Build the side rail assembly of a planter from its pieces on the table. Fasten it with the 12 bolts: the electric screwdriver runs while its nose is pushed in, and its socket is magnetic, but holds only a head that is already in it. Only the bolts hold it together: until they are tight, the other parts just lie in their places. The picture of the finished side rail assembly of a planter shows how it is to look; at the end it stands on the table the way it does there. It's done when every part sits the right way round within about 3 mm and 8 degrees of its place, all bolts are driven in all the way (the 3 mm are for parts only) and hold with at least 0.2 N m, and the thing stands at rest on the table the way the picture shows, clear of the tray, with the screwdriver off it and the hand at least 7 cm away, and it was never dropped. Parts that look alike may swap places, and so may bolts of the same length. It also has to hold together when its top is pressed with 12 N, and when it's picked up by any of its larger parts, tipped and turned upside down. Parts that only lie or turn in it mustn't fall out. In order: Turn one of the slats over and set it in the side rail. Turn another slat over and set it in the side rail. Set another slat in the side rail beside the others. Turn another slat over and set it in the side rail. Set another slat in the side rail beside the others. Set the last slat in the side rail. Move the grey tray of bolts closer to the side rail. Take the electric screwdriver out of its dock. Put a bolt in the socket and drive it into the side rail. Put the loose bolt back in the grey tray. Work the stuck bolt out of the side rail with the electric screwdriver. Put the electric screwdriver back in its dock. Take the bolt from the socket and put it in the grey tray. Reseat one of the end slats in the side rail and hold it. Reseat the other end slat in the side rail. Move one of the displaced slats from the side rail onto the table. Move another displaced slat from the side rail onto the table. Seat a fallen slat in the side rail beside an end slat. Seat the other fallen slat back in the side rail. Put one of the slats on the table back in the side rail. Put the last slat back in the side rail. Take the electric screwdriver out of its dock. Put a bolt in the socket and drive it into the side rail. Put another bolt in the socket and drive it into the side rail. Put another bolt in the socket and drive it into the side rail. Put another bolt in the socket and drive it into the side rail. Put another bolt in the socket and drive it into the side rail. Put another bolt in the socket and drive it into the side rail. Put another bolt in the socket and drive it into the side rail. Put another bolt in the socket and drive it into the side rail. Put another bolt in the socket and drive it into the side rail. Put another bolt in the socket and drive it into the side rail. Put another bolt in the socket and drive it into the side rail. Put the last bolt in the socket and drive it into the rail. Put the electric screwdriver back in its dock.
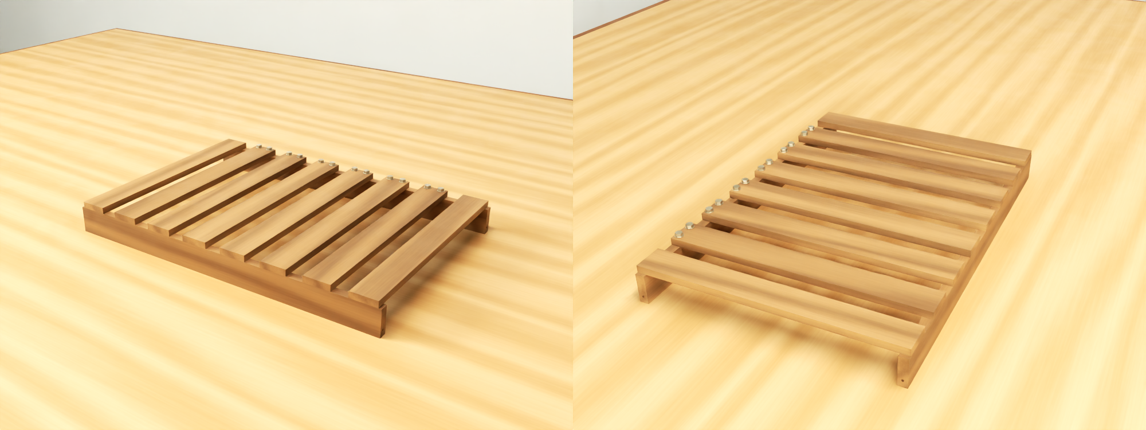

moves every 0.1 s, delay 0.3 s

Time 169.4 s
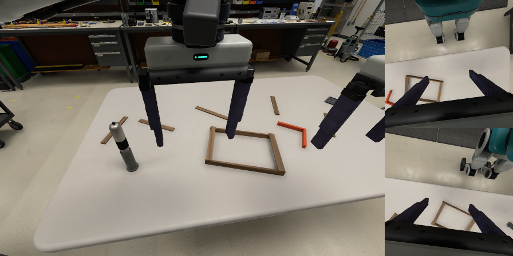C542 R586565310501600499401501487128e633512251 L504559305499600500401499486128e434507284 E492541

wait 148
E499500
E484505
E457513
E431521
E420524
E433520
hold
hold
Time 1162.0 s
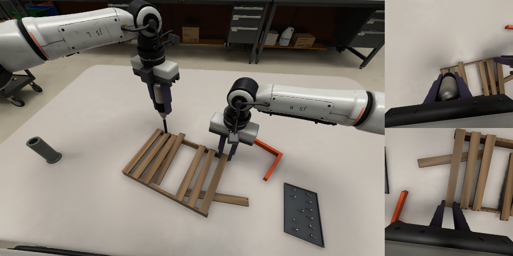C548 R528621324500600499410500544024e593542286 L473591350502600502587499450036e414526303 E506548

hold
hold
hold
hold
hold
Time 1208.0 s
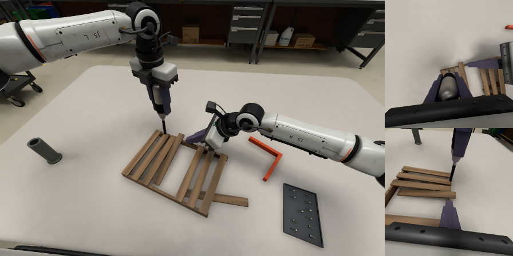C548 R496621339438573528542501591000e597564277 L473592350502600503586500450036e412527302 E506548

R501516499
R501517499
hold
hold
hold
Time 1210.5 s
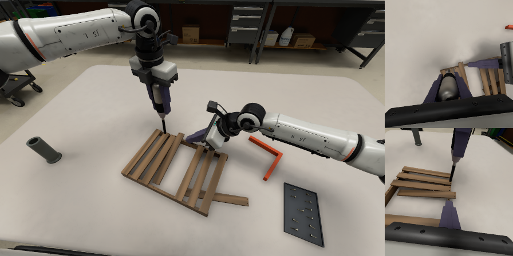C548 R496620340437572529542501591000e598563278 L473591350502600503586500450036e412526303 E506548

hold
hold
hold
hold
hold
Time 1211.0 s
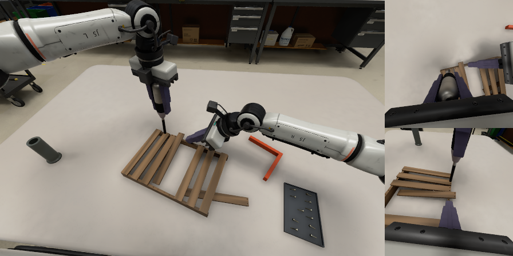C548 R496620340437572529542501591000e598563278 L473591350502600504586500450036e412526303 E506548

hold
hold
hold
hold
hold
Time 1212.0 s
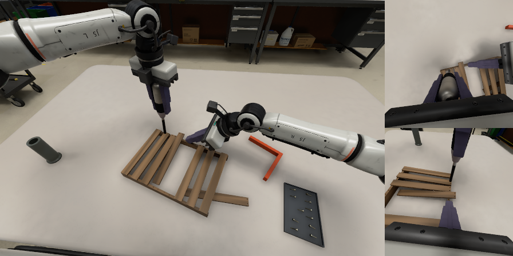C548 R496620340437572529542501591000e598563278 L473591350502600503586500450036e412526303 E506548

hold
hold
hold
hold
hold
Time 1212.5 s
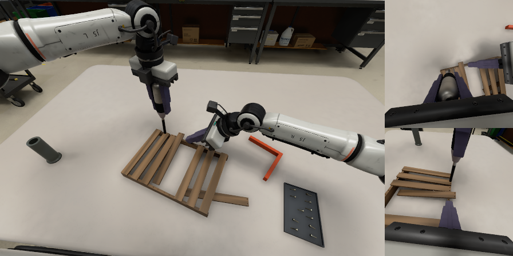C548 R496620340437572529542501591000e598563278 L473591350502600503586500450036e412526303 E506548

hold
hold
hold
hold
hold
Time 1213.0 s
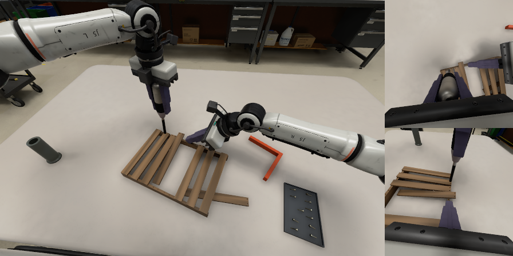C548 R496620340437572529542501591000e598563278 L473591350502600503586500450036e412526303 E506548

hold
hold
hold
hold
hold
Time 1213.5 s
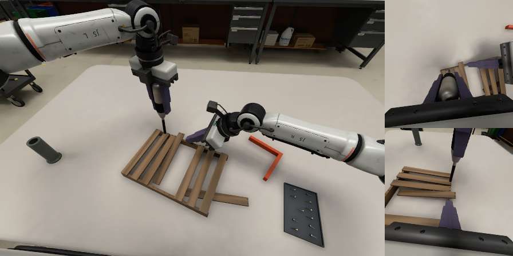C548 R496620340437572529542501591000e598563278 L473591350502600503586500450036e412526303 E506548

hold
hold
hold
hold
hold
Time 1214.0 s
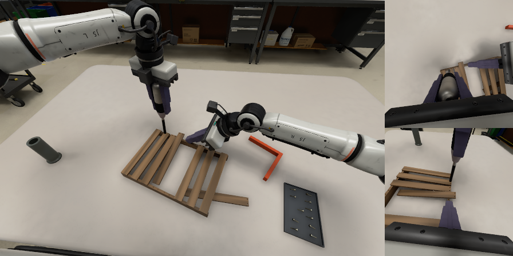C548 R496620340437572529542501591000e598563278 L473591350502600504586500450036e412526303 E506548

hold
hold
hold
hold
hold
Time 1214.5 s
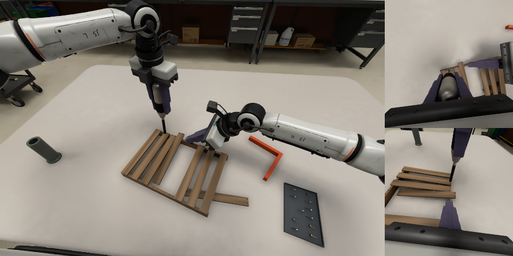C548 R496620340437572529542501591000e598563278 L473591350502600503586500450036e412526303 E506548

hold
hold
hold
hold
hold
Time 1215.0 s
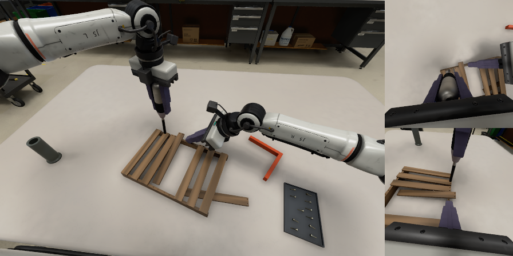C548 R496620340437572529542501591000e598563278 L473591350502600504586500450036e412526303 E506548

hold
hold
hold
hold
hold
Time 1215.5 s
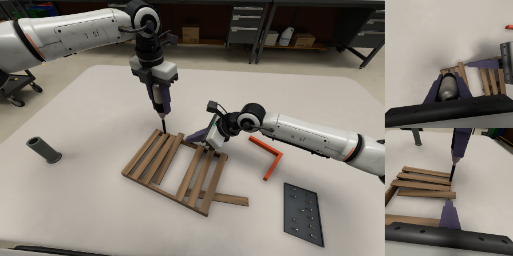C548 R496620340437572529542501591000e598563278 L473591350502600503586500450036e412526303 E506548

hold
hold
hold
hold
hold
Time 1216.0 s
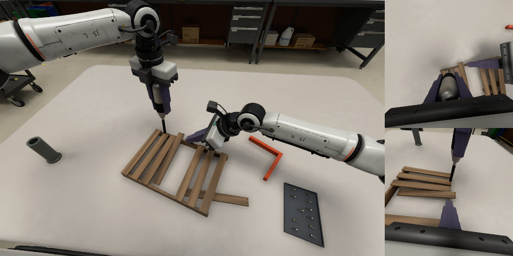C548 R496620340437572529542501591000e598563278 L473591350502600503586500450036e412526303 E506548

hold
hold
hold
hold
hold
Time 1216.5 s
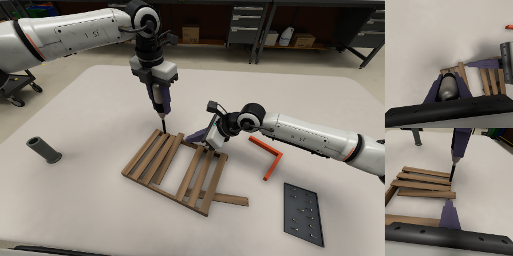C548 R496620340437572529542501591000e598563278 L473591350502600503586500450036e412526303 E506548

hold
hold
hold
hold
hold
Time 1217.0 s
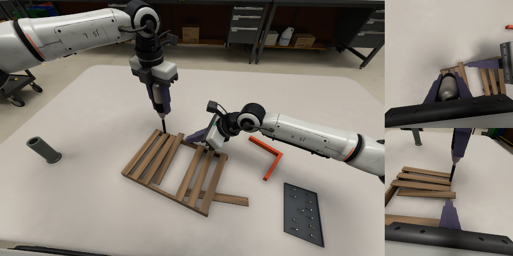C548 R496620340437572529542501591000e598563278 L473591350502600503586500450036e412526303 E506548

hold
hold
hold
hold
L500499500
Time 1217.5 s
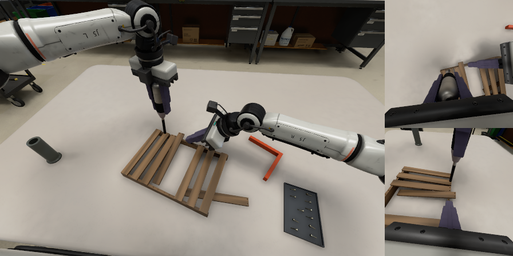C548 R496620340437572529542501591000e598563278 L473591350502600503586500450036e412526303 E506548

L500498501499500499500
L499497501498500497500
L499496501498500495500
L500496501497500494500
L500496501496500493500
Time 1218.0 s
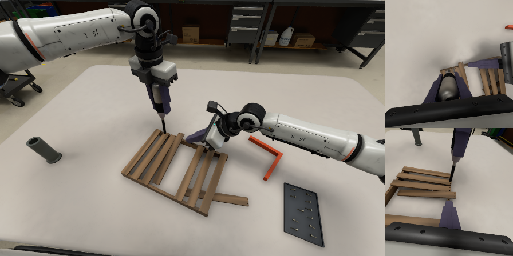C548 R496620340437572529542501591000e598563277 L472591350503600503586499450036e412526302 E506548

L501496501496500493500
L501496501496500492500
hold
hold
L502496500
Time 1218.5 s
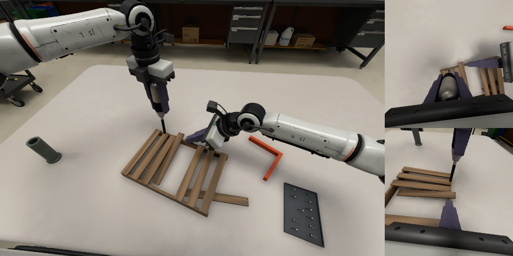C548 R495620339436572529542501591000e598563277 L471591350506600501586496449036e411527302 E506548

hold
hold
hold
hold
hold
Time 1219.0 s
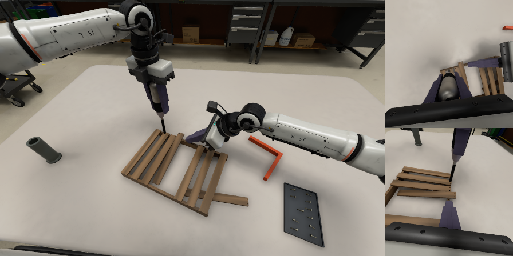C548 R495620340436572529542501591000e598563277 L471591350506600501586496449036e410527302 E506548

hold
hold
hold
hold
hold
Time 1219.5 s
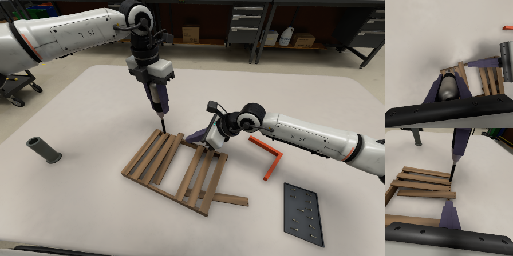C548 R495620340436572529542501591000e598563277 L471591350506600501586495449036e410527302 E506548

hold
hold
hold
hold
hold
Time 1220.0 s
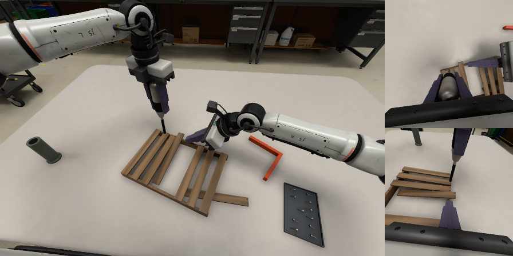C548 R495620340436572529542501591000e598563277 L471591350506600501586496449036e410527302 E506548

hold
hold
hold
hold
hold
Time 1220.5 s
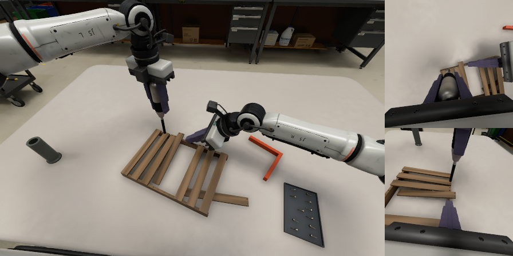C548 R495620340436572529542501591000e598563277 L471591350506600501586495449036e410527302 E506548

hold
hold
hold
hold
hold
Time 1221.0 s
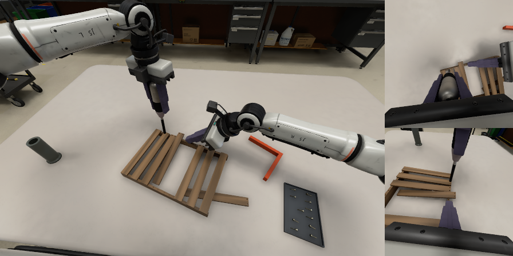C548 R495620340436572529542501591000e598563277 L471591350506600501586495449036e411527302 E506548

hold
hold
hold
hold
hold
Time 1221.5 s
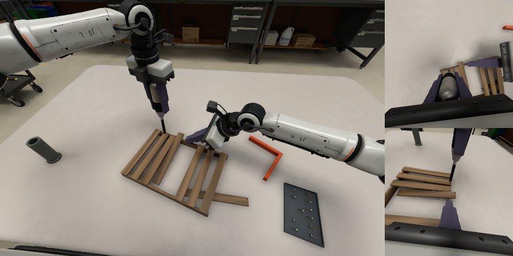C548 R495620340436572529542501591000e598563277 L471591350506600501586495449036e411527302 E506548

hold
hold
hold
hold
hold
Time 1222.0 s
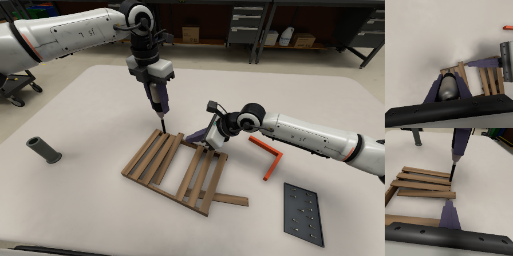C548 R495620340436572529542501591000e598563277 L471591350506600501586496449036e411527302 E506548

hold
hold
hold
hold
hold
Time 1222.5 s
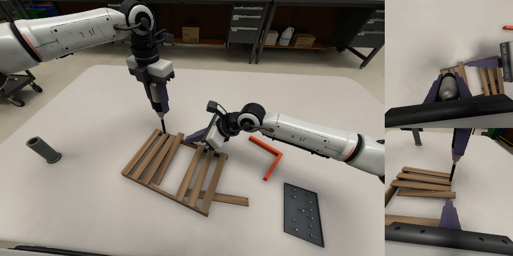C548 R495620340436572529542501591000e598563277 L471591350506600501586495449036e411527302 E506548

hold
hold
hold
hold
hold
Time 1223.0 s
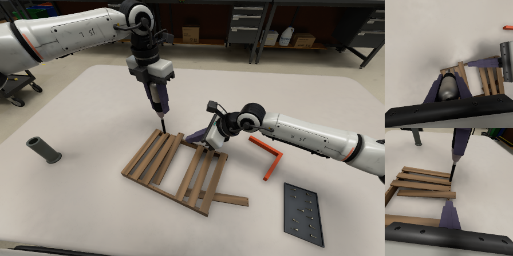C548 R495620340436572529542501591000e598563277 L471591350506600501586495449036e411527302 E506548

hold
hold
hold
hold
hold
